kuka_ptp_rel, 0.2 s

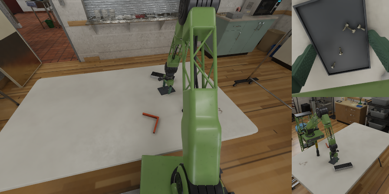R joints -2 45 114 0 22 -110, 789 25 13, 0 1 -100, 93 36 0, 96. Torso joints 587. Base. Head 2 48. Camera 19 197 747, 67 2 -74, 3 -100 0

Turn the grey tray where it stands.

PTP_REL {A1 -0.02, A2 0.21, A3 0.03, A4 -0.20, A5 -0.44, A6 0.28}
GRIP(104.0)
